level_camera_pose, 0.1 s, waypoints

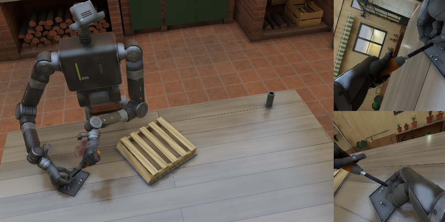R -528 1389 1010, 81 57 14, 17 0 -99, 0, tips 18 41 106, 19 53 108, 7 45 63, -10 43 56, -22 42 51. L -394 1302 1002, 40 73 -55, 37 42 83, 0, tips 65 -96 78, 21 -31 75, 6 -28 63, -11 -27 58, -28 -41 71. Base. Camera 1415, -3 68 73, 100 4 0
R368847503581557514517500401000t500500500i500500500m500500500r500500500l500500500 L402825501540573445537542583000t500500500i500500500m500500500r500500500l500500500 B500500500

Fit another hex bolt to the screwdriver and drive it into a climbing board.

Rt501506496i501496498 L400824498530560425552555565000t499501502i501500496m500497496r500498497l500498499
